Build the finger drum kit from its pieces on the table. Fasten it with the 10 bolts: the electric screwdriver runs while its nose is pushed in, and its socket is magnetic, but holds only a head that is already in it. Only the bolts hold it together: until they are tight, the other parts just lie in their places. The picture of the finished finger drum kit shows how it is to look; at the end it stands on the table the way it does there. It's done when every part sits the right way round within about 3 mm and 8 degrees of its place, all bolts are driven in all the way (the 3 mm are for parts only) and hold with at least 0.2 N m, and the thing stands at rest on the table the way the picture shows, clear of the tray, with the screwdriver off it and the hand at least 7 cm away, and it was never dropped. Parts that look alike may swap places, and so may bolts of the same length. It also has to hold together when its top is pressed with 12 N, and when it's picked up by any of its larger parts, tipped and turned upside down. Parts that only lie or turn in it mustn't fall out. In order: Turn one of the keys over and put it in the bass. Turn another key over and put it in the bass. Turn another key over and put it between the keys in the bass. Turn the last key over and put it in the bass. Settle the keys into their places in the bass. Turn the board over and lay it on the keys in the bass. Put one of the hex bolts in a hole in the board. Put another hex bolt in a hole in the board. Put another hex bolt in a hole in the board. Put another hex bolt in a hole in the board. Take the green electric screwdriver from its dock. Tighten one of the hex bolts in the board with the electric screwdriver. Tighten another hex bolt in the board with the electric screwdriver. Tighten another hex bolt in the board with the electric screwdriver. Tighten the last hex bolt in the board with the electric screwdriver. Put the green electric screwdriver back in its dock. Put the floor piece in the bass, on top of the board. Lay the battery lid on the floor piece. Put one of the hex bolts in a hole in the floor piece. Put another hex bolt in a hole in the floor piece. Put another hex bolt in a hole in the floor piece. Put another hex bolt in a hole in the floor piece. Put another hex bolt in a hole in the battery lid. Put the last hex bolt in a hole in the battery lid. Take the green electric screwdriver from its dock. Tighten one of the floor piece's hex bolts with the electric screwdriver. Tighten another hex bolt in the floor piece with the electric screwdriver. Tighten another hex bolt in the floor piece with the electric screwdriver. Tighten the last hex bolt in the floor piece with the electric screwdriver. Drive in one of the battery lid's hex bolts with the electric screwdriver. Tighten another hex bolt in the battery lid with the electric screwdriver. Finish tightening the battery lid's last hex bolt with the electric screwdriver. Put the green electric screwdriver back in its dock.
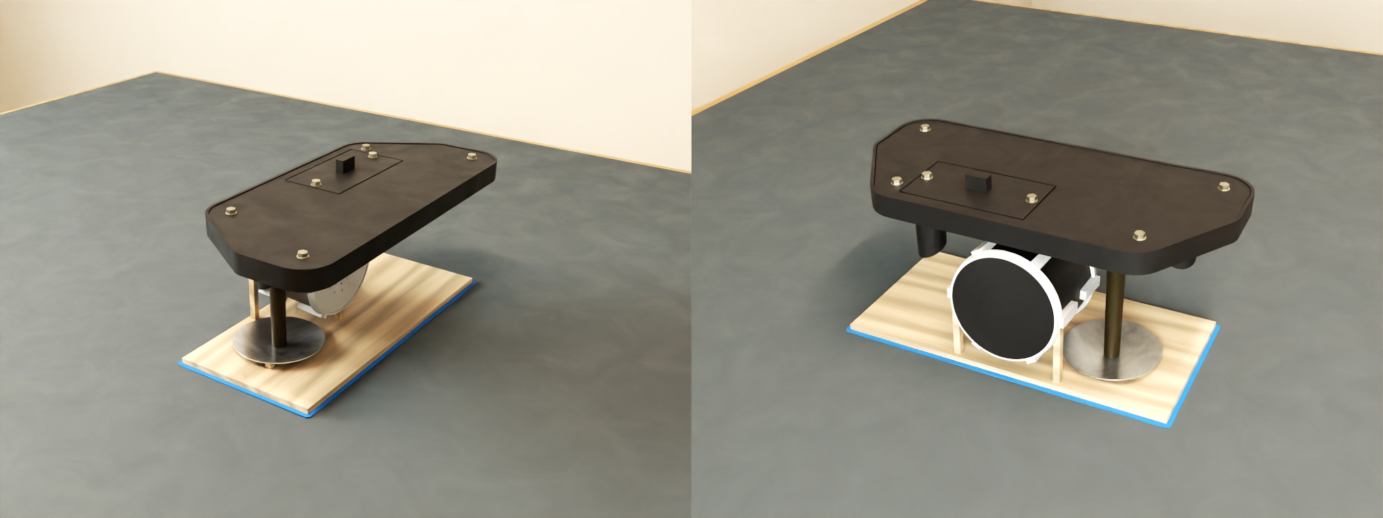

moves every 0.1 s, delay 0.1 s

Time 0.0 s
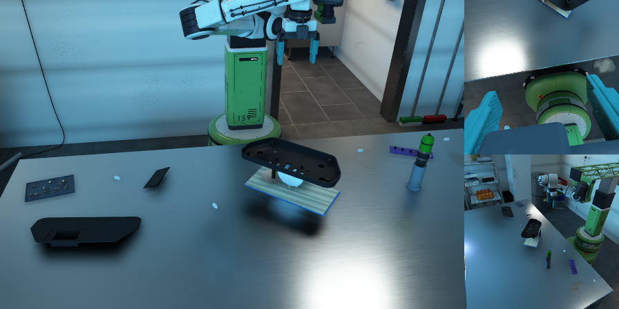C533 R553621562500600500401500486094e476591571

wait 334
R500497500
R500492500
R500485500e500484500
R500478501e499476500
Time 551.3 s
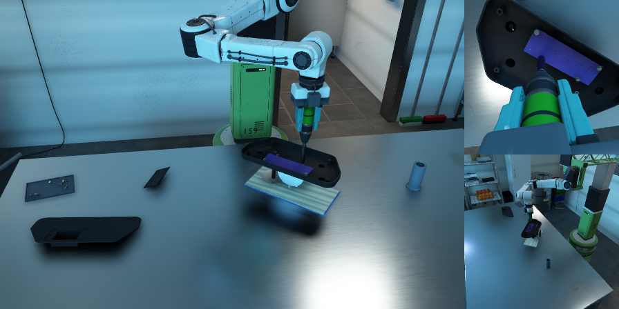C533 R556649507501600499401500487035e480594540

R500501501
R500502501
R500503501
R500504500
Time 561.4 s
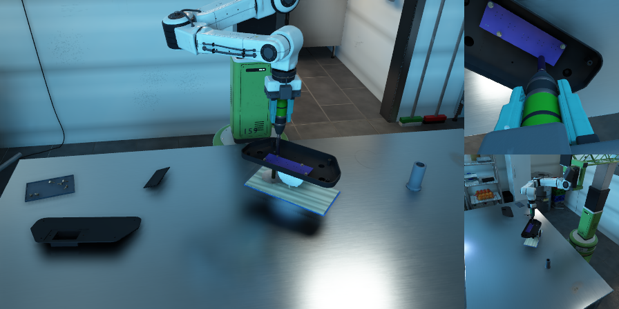C533 R539649519500600500401500487035e465594557

hold
R501499501
hold
R501499501
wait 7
R500500500
R500501500
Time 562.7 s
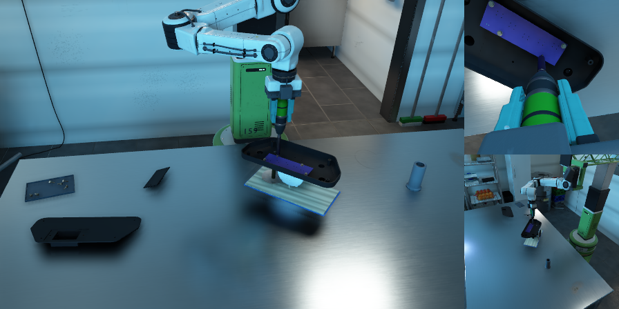C533 R539649519500600500401500487035e465594557

R499501500
R499501500
hold
R499502500
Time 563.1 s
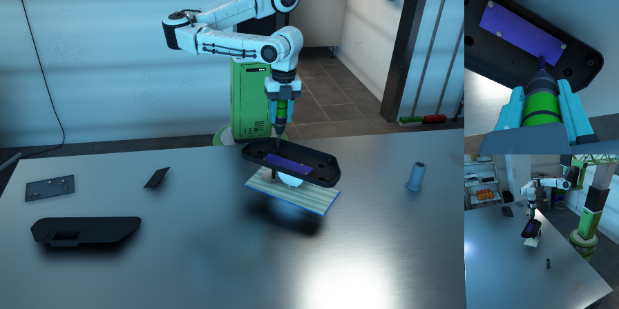C533 R539649519500600500401500487035e465594557

R499503500e501506501
R499504500
R500504500
R500505500
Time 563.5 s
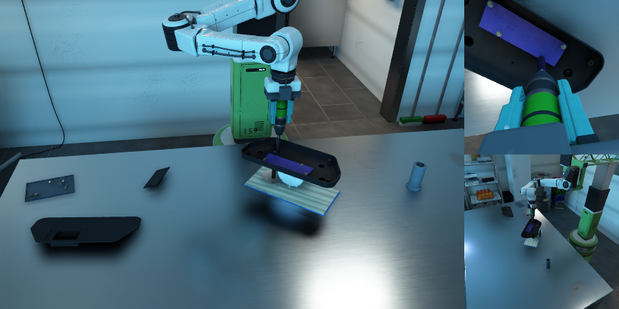C533 R539650519501600500401501487035e465596558

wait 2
R500504500
hold
R499505500
hold
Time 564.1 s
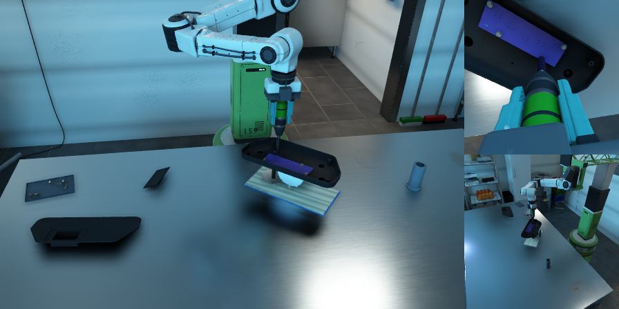C533 R539650519501600500401501487035e465596558

hold
R500506499
hold
hold
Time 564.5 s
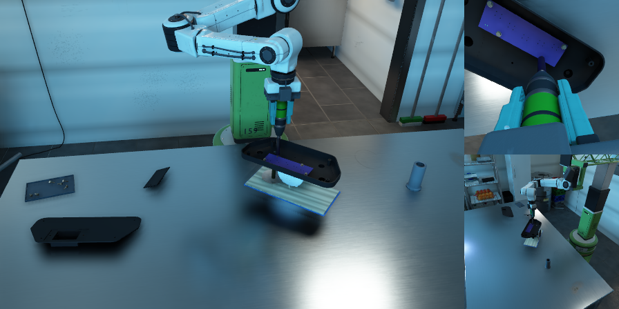C533 R539650519501600500401501487035e465596558

R500507500
hold
R500499500500500500500
hold
hold
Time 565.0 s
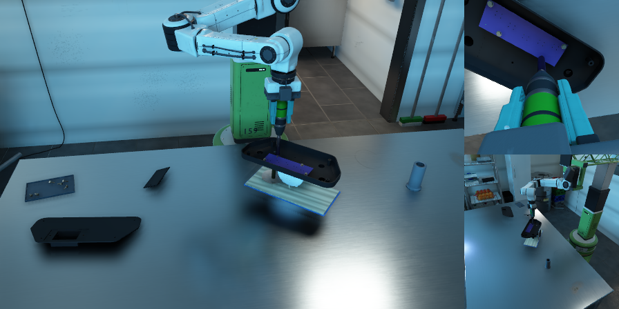C533 R539650519500600499401500487035e465596557

hold
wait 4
R500497500
R500494500
R500489499500500500500
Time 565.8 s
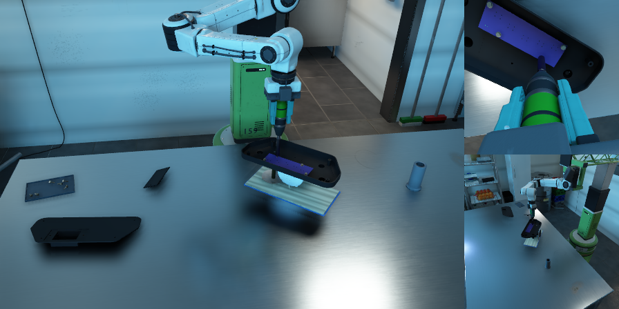C533 R539650519500600500401500487035e465595557

R501486499
R501486498
R500487497
R500490498
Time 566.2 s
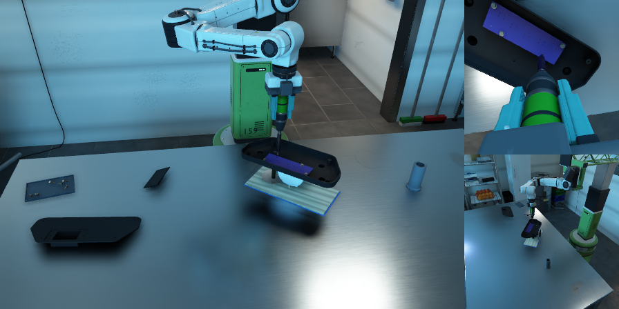C533 R539645518500600500401500487035e465592556

hold
R500498500
hold
hold
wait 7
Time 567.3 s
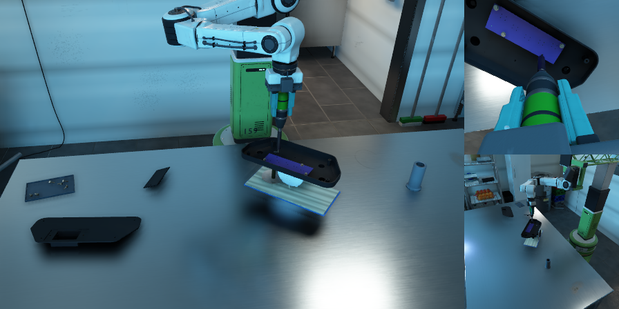C533 R539643518500600500401500487035e465591556

hold
hold
hold
hold
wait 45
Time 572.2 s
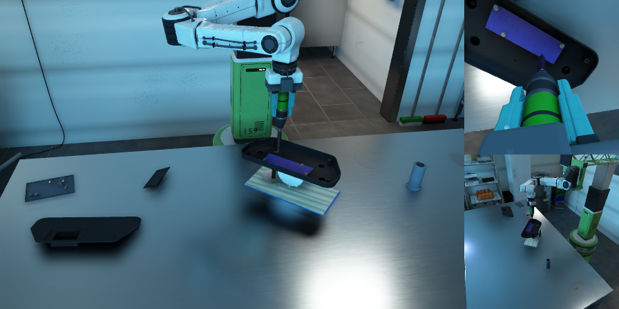C533 R539643518500600500401500487035e465591556

hold
hold
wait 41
R499502501
R498505503
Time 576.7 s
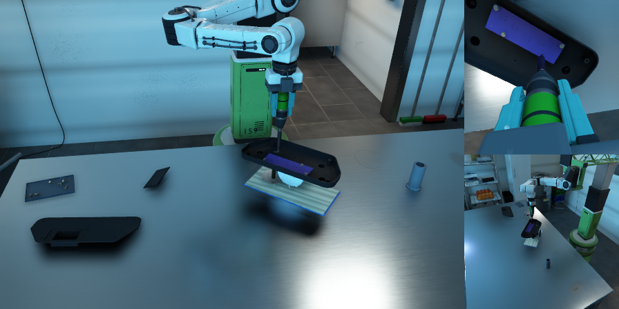C533 R539643518500600500401500487035e465591556

R499506503
R500506503
R500505502
R500504501
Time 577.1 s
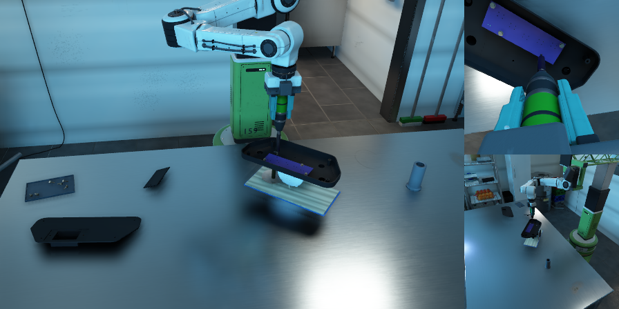C533 R538646519500600500401500487035e465593557

R500502500
hold
hold
hold
hold
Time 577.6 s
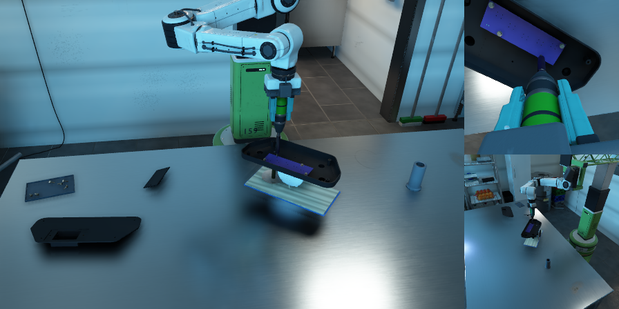C533 R538647519500600500401500487035e465593557

hold
hold
hold
hold
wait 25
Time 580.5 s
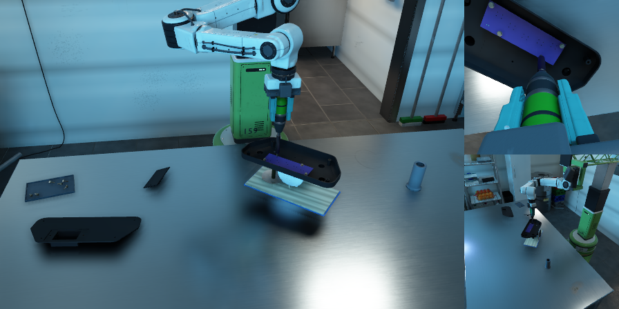C533 R538647519500600500401500487035e465593557

hold
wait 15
R501499500
hold
hold
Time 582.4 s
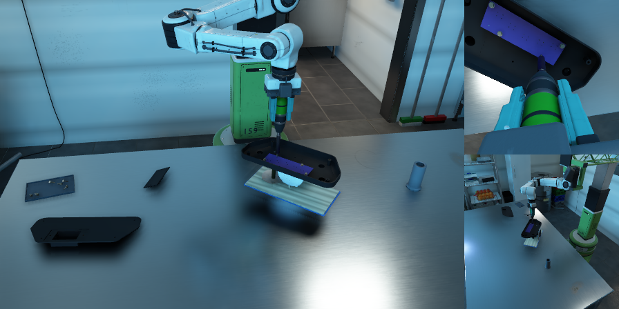C533 R539647519500600500401500487035e465593557

hold
hold
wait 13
R499500501
hold
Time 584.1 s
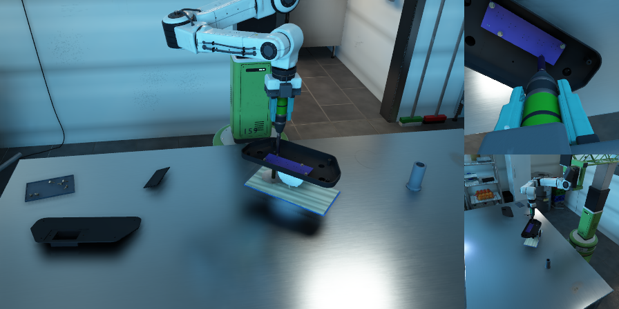C533 R538648519500600500401500487035e465594557

R500501500
R500501500
R500501500
R500500500
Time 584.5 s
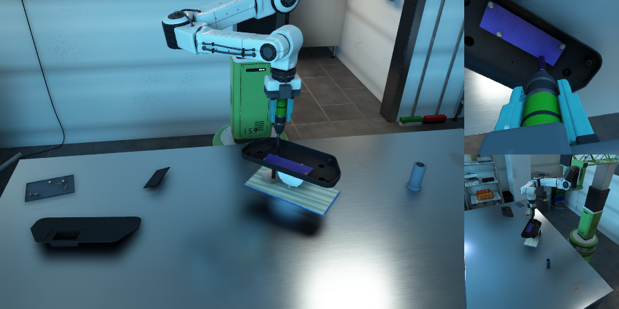C533 R538649519500600500401500487035e465594557

hold
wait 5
R500500500
R500501500
R500501500
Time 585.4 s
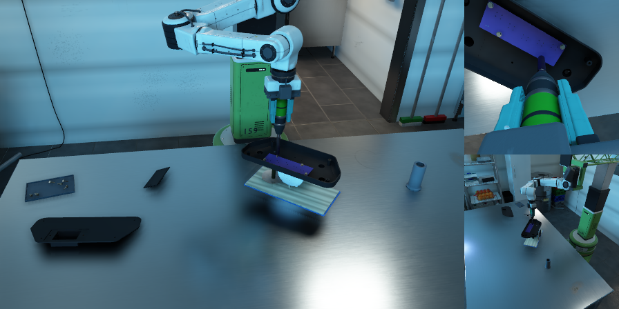C533 R538649519500600500401500487035e465594557

R500501501
hold
R500500500
R500500500
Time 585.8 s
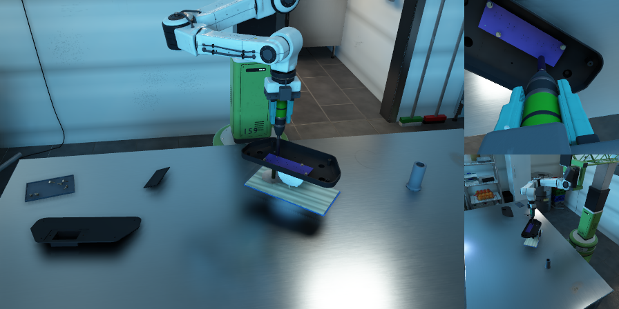C533 R538650519500600499401500487035e465595557

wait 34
R500500500
R500501500
R499502500
R499503500
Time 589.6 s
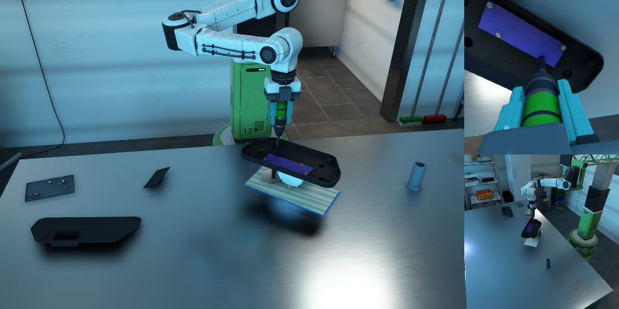C533 R538650519501600500401501487035e465595558

hold
R500503500
hold
hold
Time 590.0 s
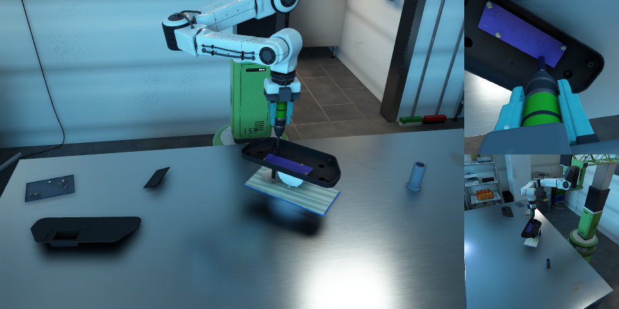C533 R538651519501600500401501487035e465595558

hold
R500503500
hold
R500503500
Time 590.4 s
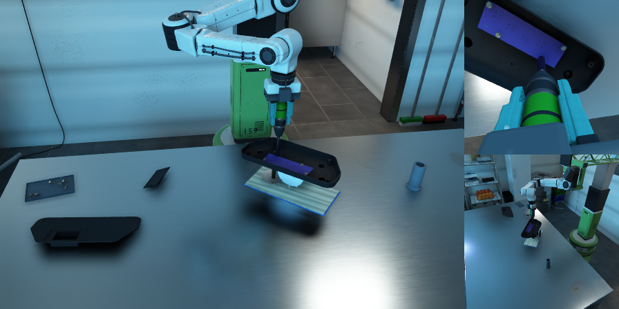C533 R539651519500600500401500487035e465595557

hold
R500503500
R500504500
hold
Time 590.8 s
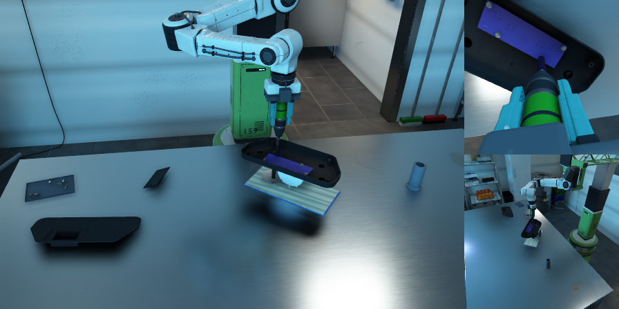C533 R539651519500600500401500487035e465595557

hold
R499504500
hold
hold
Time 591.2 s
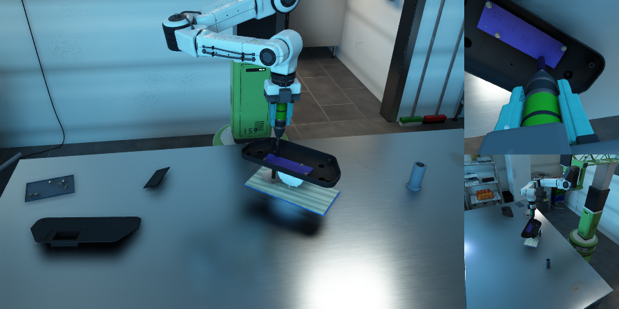C533 R538652519501600500401501487035e465596558

R500504500
hold
hold
hold
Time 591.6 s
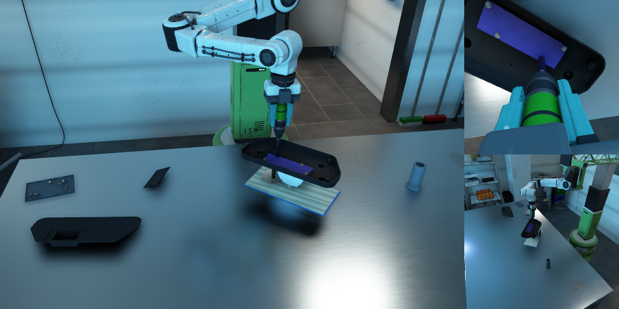C533 R538652519501600500401501487035e465596558

hold
hold
hold
hold
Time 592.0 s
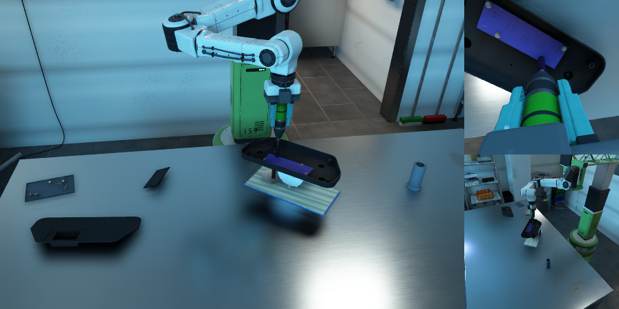C533 R538652519501600500401501487035e465596558

hold
hold
R500503500
hold
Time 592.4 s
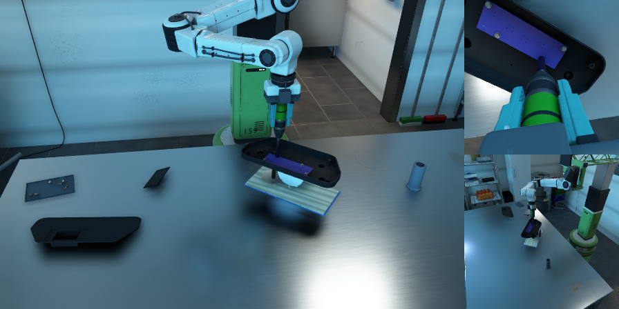C533 R539652519500600500401500486035e465596558

hold
hold
hold
hold
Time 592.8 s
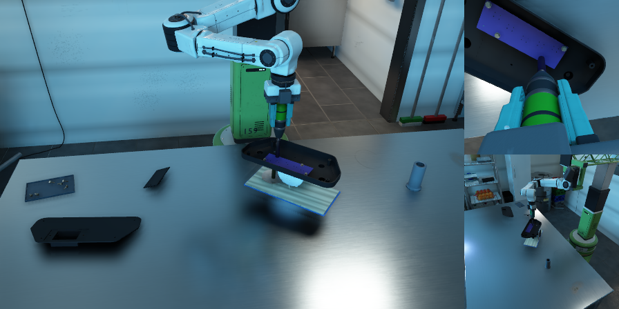C533 R539652519500600500401500487035e465596558

hold
hold
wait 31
R499501500
R499496500
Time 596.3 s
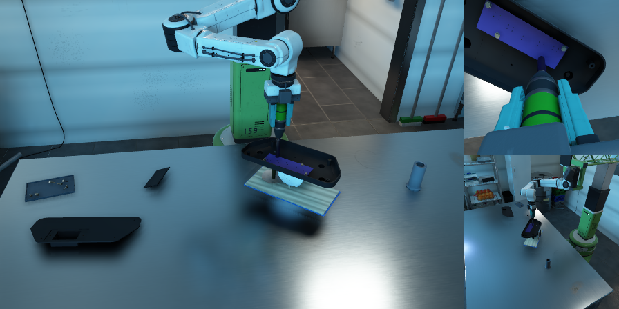C533 R538652519501600500401501487035e465596558

R499490500e500498500
R496483499
R491479496
R483484493
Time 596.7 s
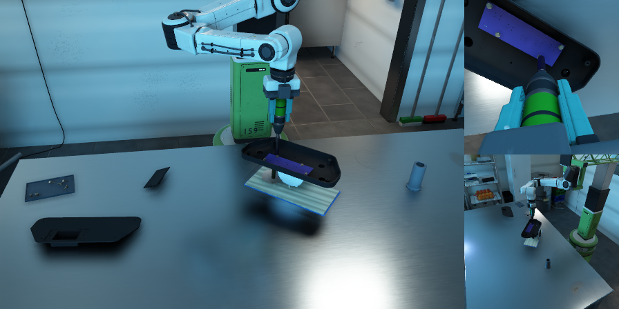C533 R537646518500600500401500487035e464593558

R478492491
R481501493
R487507495
R493509498
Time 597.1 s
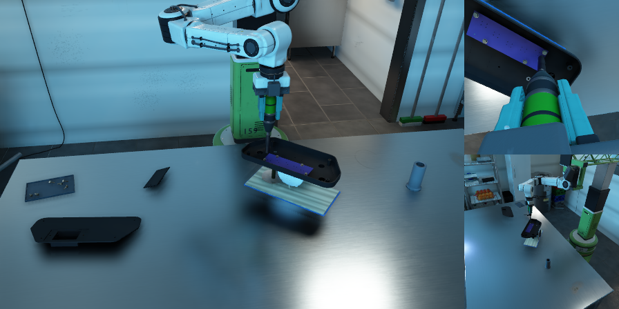C533 R529646515500600500401500487035e461592563

R497508499
hold
hold
hold
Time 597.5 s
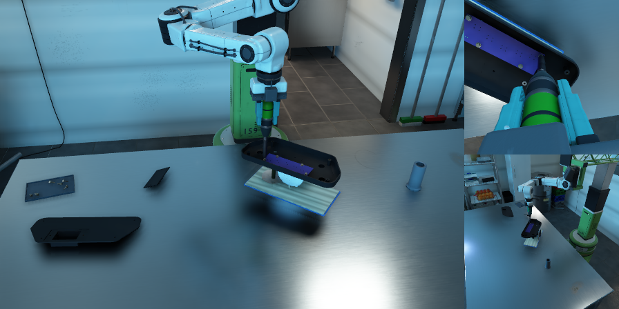C533 R528648515500600500401500487035e461593563

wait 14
R500499501
R500501501
R501503501
R501503500
R500503500
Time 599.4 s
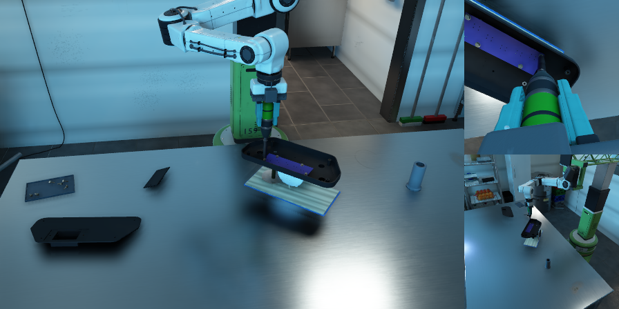C533 R528650515500600500401500487035e461594563

R500502500
R500502500
R500502500
R500503500
